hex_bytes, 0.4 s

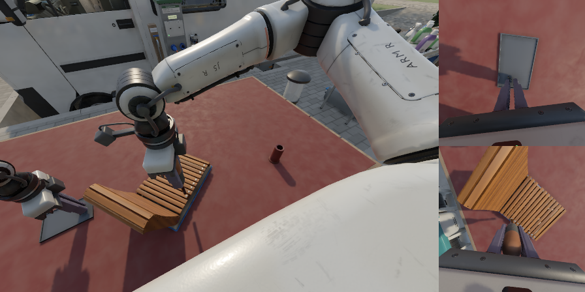R -118 380 201, 0 100 0, -13 0 99, 33. L -478 526 163, 2 100 5, -72 -2 70, 10. Base. Head -25 50. Camera 554, 0 77 64, 100 0 0

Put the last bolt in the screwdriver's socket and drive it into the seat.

800800800800800800FFF81180582680A7FD4CCEBD800800800800800
